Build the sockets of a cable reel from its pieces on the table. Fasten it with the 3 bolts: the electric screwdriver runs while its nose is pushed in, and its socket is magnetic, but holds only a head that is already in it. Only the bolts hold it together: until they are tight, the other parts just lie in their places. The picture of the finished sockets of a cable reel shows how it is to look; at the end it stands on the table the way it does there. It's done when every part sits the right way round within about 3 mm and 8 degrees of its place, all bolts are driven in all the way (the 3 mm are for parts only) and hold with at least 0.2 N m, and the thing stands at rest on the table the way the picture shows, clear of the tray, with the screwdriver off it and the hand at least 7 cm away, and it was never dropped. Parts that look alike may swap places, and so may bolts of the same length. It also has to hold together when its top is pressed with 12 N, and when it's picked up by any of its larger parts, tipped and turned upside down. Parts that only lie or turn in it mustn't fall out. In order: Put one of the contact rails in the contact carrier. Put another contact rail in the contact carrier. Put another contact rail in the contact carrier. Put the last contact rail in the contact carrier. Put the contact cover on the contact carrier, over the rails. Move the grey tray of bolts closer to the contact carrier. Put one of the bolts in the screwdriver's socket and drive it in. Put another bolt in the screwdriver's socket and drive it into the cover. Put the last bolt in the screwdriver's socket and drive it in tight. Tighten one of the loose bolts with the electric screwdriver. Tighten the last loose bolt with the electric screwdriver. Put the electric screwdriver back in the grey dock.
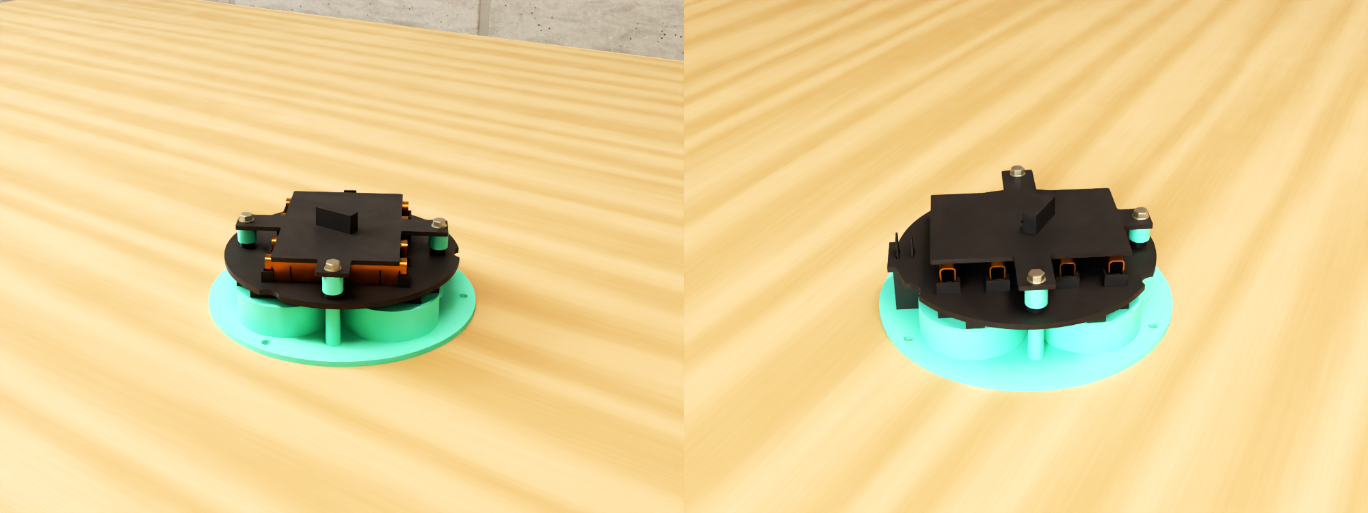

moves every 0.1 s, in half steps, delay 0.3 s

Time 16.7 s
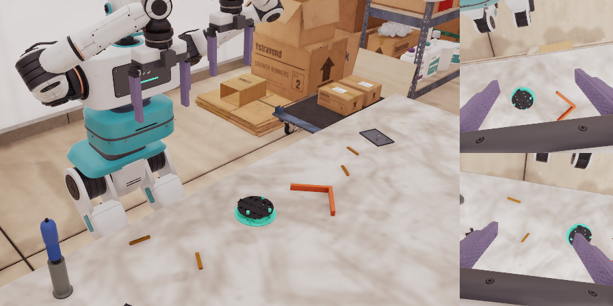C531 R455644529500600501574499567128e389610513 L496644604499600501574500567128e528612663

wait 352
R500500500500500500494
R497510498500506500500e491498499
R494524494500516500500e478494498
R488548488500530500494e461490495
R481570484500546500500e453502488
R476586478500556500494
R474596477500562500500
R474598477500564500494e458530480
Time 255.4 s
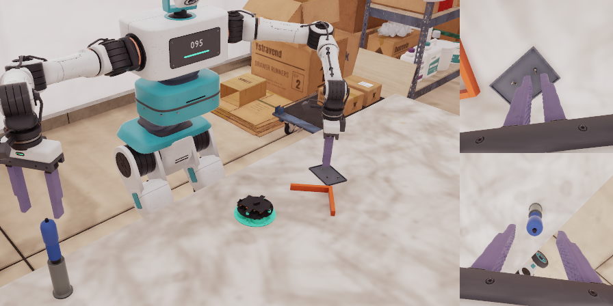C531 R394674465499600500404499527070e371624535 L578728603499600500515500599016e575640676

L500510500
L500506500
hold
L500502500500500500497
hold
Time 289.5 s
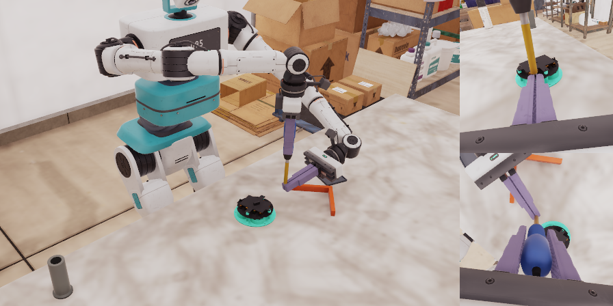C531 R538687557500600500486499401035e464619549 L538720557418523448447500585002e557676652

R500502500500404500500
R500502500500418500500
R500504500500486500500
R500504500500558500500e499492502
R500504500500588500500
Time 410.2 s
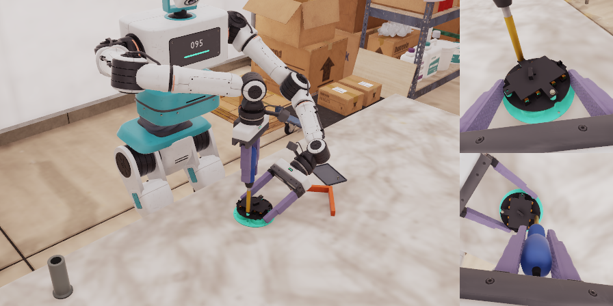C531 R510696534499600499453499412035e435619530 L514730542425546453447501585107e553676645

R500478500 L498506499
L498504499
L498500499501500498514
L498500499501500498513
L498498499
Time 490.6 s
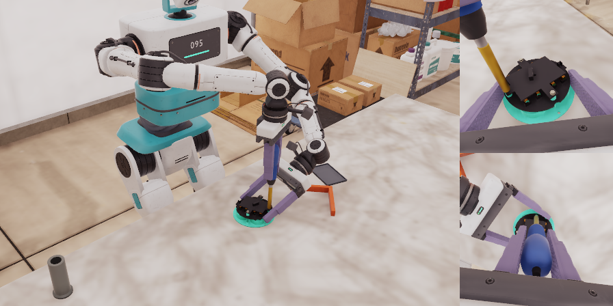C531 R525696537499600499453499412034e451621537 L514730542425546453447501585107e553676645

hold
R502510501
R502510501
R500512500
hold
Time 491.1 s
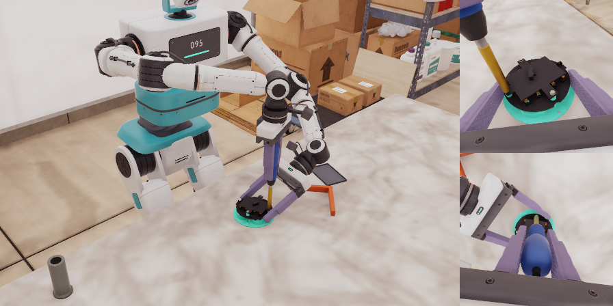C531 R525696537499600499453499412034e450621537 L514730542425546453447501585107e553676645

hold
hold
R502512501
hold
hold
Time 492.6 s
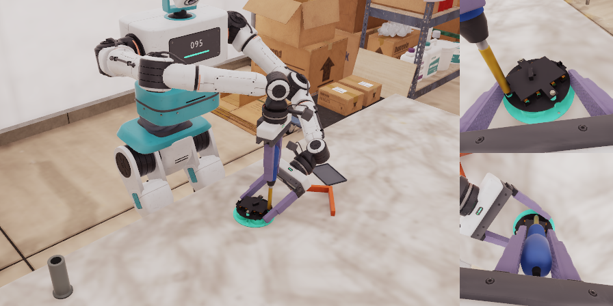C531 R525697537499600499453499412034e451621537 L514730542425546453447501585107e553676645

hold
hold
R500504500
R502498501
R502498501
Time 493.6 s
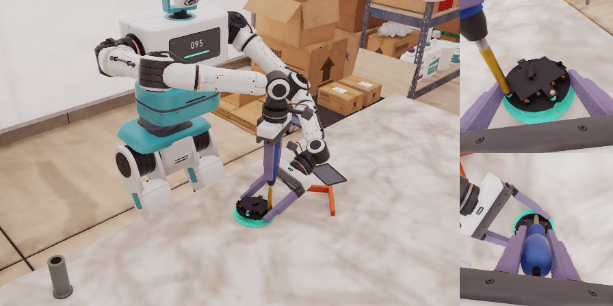C531 R525696537499600499453499412034e451621538 L514730542425546453447501585107e553676645

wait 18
R502500501
R503504499
R503508499
R501512498
R501514498
hold
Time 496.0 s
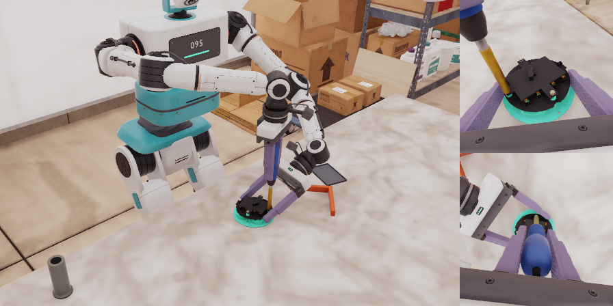C531 R525696537499600499453499412034e451621538 L514730542425546453447501585107e553676645

hold
hold
hold
R502510501
hold
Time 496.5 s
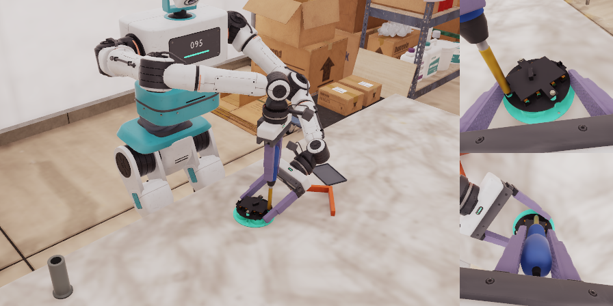C531 R525697537499600499454499411034e451622538 L514730542425546453447501585107e553676645

hold
R500508500
R501502498
R501498498
R502498501
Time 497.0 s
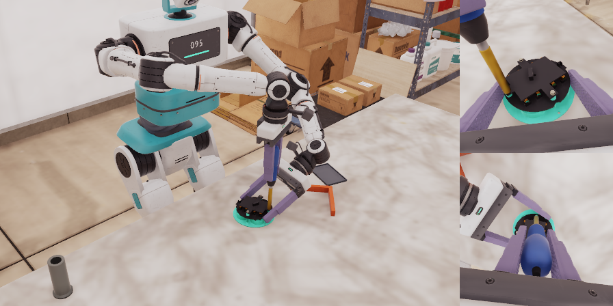C531 R525697538499600499453498412034e451622538 L514730542425546453447501585107e553676645

hold
hold
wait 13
R501498498
R500494500
R500490500
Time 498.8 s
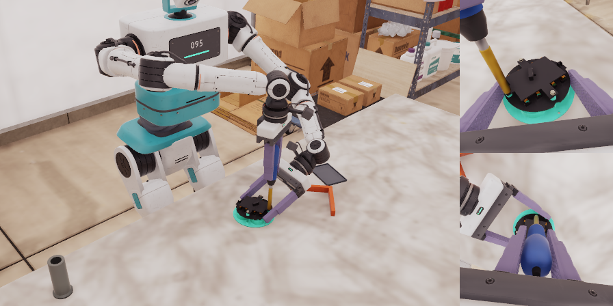C531 R525696538499600499453499412034e451621538 L514730542425546453447501585107e553676645

R500488500
R500488500
R498490496
R495488497
R486486496
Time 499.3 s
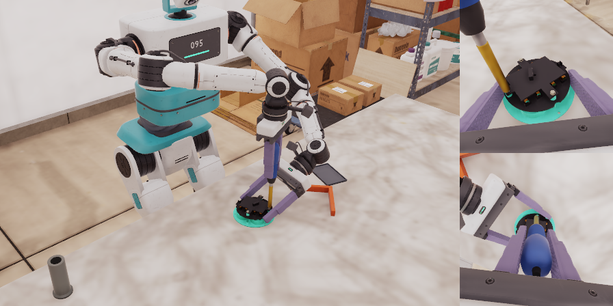C531 R526695538500600499453499412034e450621537 L514730542425546453447501585107e553676645

R473486495
R456490492
R445494490
R442498488
R447498491
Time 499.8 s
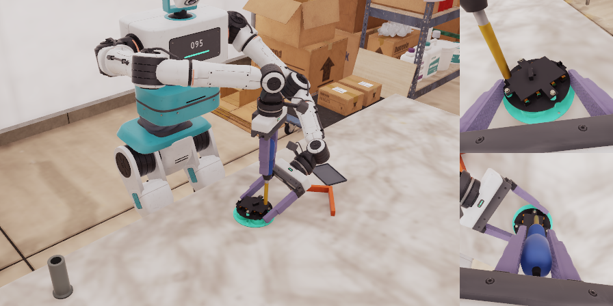C531 R522692537500600499453499412034e447619536 L514730542425546453447501585107e553676645

R462498493
R477498496
hold
R498500499
hold
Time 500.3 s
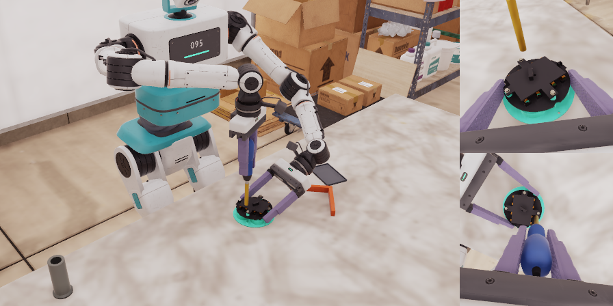C531 R508691535500600499453499412034e433617530 L514730542425546453447501585107e553676645

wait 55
R505504496
R509510493
R511512493
R511510493
R508508495
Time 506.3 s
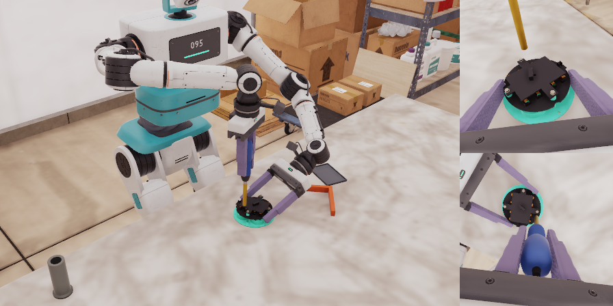C531 R507691534500600499453499412034e432617530 L514730542425546453447501585107e553676645

R503508499e505496503
Le502496497
hold
hold
hold
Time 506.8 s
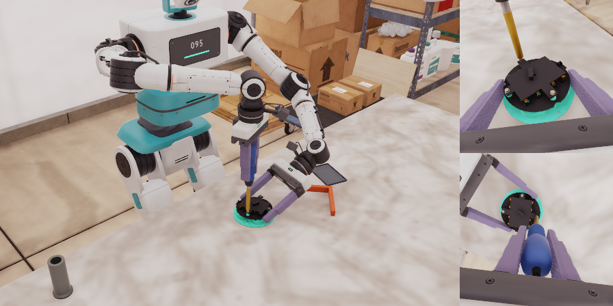C531 R510694533500600499453499412034e435618530 L514730542425546453447501585107e553676645

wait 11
R501502498
R499504497
R499504497
R500504500
R500506500
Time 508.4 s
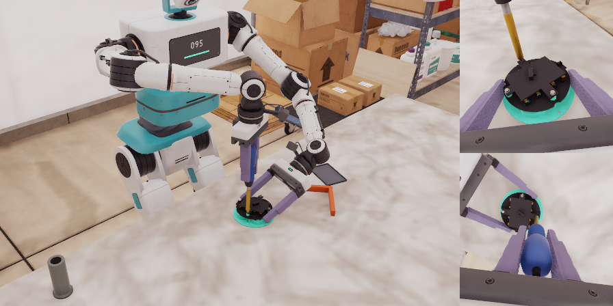C531 R510695533500600499453499412034e435618530 L514730542425546453447501585107e553675645

R500510500
R500510500
R500512500
hold
hold
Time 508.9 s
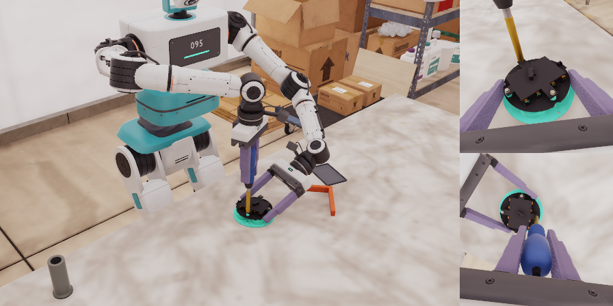C531 R510696533500600499453499412034e435619530 L514730542425546453447501585107e553675645

hold
R498510499
hold
hold
hold
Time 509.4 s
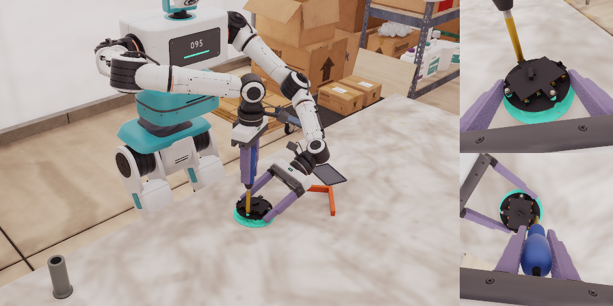C531 R510696533500600499453499412034e435619530 L514730542425546453447501585107e553675645

hold
hold
R500510500
hold
hold
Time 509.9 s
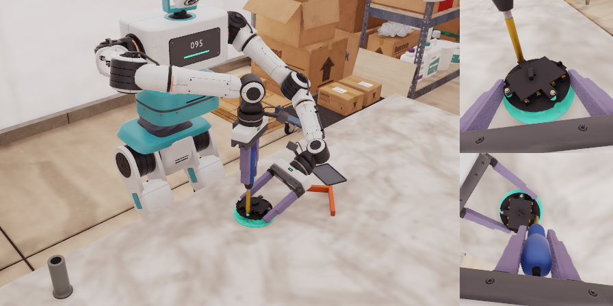C531 R510696533500600499453499412034e435619530 L514730542425546453447501585107e553675645

hold
hold
hold
hold
hold
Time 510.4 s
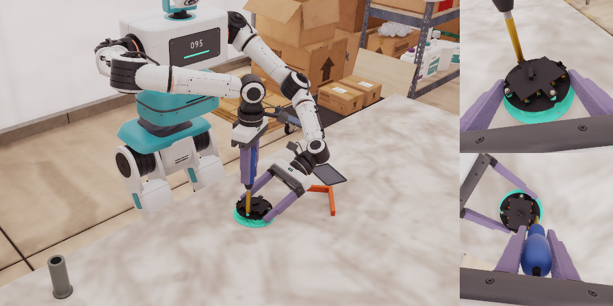C531 R510697533500600499453499412034e435619530 L514730542425546453447501585107e553675645

hold
hold
hold
hold
hold
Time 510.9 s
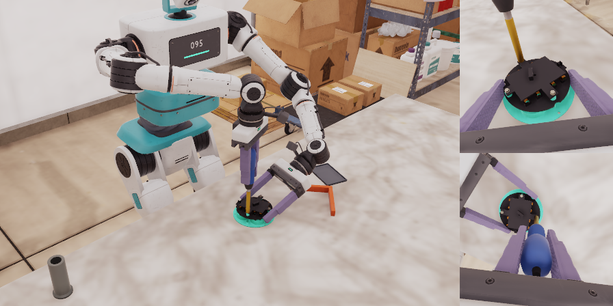C531 R510697533500600499454499411034e435619530 L514730542425546453447501585107e553675645

hold
hold
R500504500
R500498500
R500498500
hold
R498500499
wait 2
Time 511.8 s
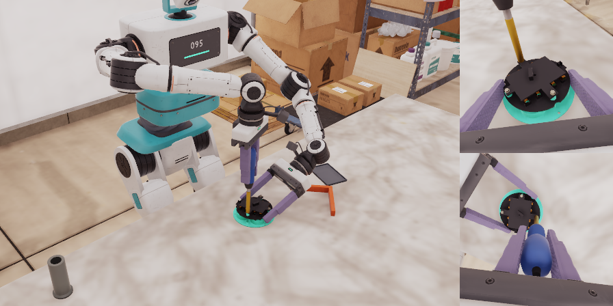C531 R510696533500600499453499412034e435619530 L514730542425546453447501585107e553675645

R500500500
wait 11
R500496500
R500494500
R500490500
R500486500
R500486500
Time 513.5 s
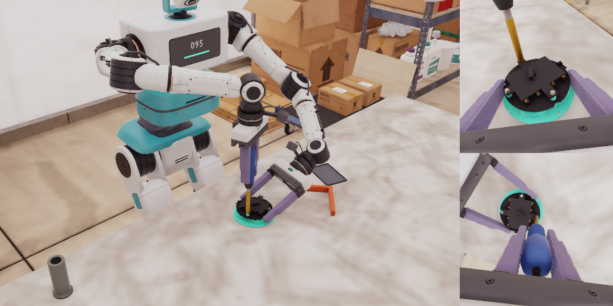C531 R510696533500600499453499412034e435619530 L514730542425546453447501585107e553675645

R500488500
R503488507
R505486515
R510488529
R516490543
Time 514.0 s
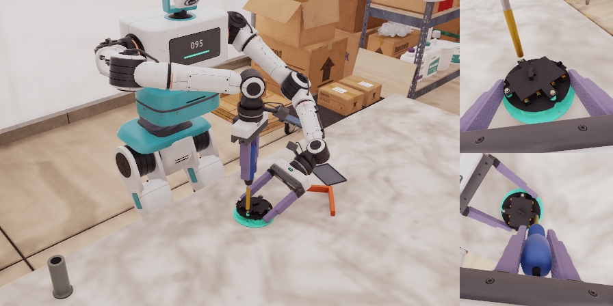C531 R509693534500600500453499412034e434618530 L514730542425546453447501585107e553675645

R520494552
R523498556
R520500552
R517498545
R513498533
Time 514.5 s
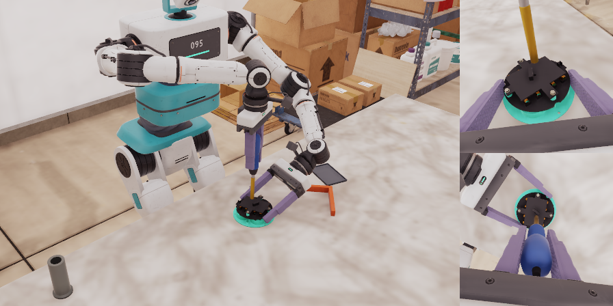C531 R513691543500600499453499412034e439616532 L514730542425546453447501585107e553675645

R508500521
R504500509
hold
hold
hold
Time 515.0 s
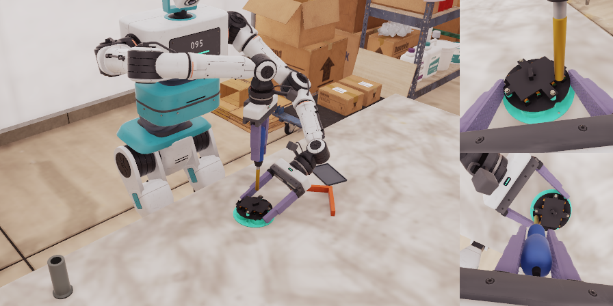C531 R517691554500600499453499412034e445615536 L514730542425546453447501585107e553675645

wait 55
R503500499
R508506498
R512510496
R513512494
R511510493
R505508496
